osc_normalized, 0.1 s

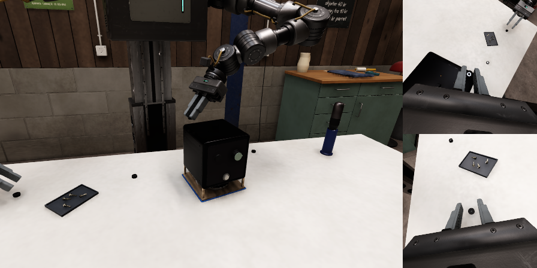R 298 -501 52, 14 69 -71, 98 -20 0, 34. L 397 5 225, 23 -67 -71, -95 -31 -1, 17. Base. Camera 1010 -241 447, -83 38 -40, 41 91 2

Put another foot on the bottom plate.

[-0.001, 0.000, -0.052, 0.000, 0.000, 0.000, 0.38, 0.001, 0.000, -0.027, 0.000, 0.000, 0.000, 1.00, 0.000, 0.000, 0.000]
